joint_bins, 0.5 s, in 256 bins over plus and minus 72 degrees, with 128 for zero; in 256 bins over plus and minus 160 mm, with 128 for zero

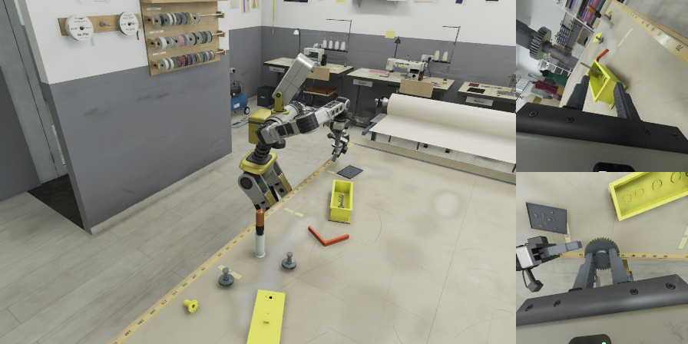R joints 120 26 -95 100 -62 91 -107, 386 -53 276, 1 4 -100, 2 -100 -4, 24. L joints 55 57 -74 115 -34 34 -153, 373 29 152, -1 -98 -18, -34 17 -92, 41. Torso joints 328. Base. Camera 653 -1723 982, -35 81 -48, 92 40 1

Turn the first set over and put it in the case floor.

129 126 128 126 128 131 128 0 128 127 126 129 125 126 129 102 128 128 128 128
